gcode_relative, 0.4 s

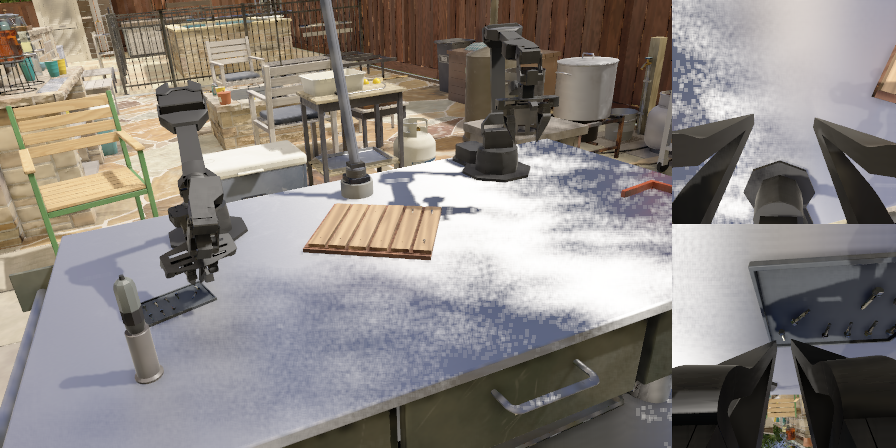R 367 -531 36, -55 -15 -82, 27 -96 0, 13. L 326 351 191, 8 -4 -100, -42 -91 0, 54. Camera 1384 -551 574, -86 29 -41, 35 93 -8

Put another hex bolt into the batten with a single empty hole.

T1 G91 G1 X-1.7 Y-1.1 Z-3.0 A0.0 B0.3 C1.2 S13.1
